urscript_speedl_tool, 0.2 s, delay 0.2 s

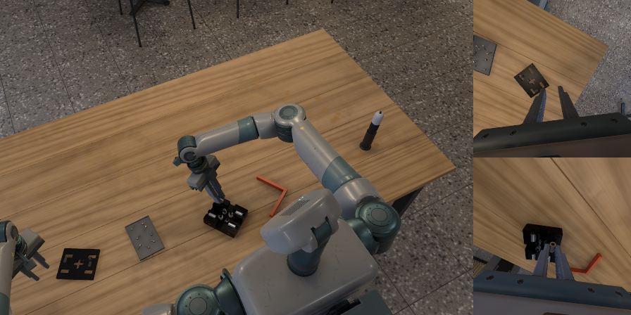R -54 1323 726, 37 91 -19, 48 -1 88, 15. L -589 1226 418, 0 100 0, -48 0 -88, 31. Base. Camera 1403, 1 83 56, 100 -1 0

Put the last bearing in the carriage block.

speedl(in_tool([0.002, -0.001, 0.004, 0.00, 0.00, 0.00]), a=5) # right
rq_move(254) # right
speedl(in_tool([0.000, 0.000, 0.000, 0.00, 0.00, 0.00]), a=5) # left
rq_move(192) # left
set_base([0.000, 0.000, 0.00])
